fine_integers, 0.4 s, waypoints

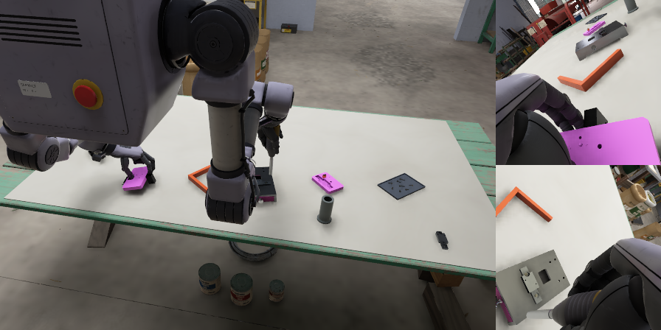R 418 -268 231, 5 -29 -96, 77 62 -15, 26, tips 15 26 124, 22 67 125, 5 66 125, -12 60 122, -31 61 109. L 435 204 38, 1 -27 -96, -47 85 -24, 46, tips 15 -14 125, 23 -71 125, 5 -79 125, -12 -41 58, -27 -38 53. Base. Camera -519 -374 827, 80 16 -58, 20 -98 1
41834,-26840,23065,12441,26692,-3632,2609,1517,2556,12424,2227,6719,12547,500,6610,12509,-1195,6041,12186,-3102,6116,10927,43473,20355,3822,7435,-29717,4074,4570,1457,-1399,12452,2261,-7070,12529,500,-7868,12484,-1158,-4127,5795,-2730,-3827,5331,0,0,0

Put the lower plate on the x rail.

41934,-26831,23195,12438,26681,-3627,1149,2045,6258,10920,2029,4042,11460,500,5354,12006,-1257,6123,12192,-3136,6174,10930,43568,20424,10358,7721,-30349,905,3045,1938,-5683,11017,2075,-4819,11814,500,-6047,11980,-1156,-4207,5634,-2743,-3976,5108,15,10,-1
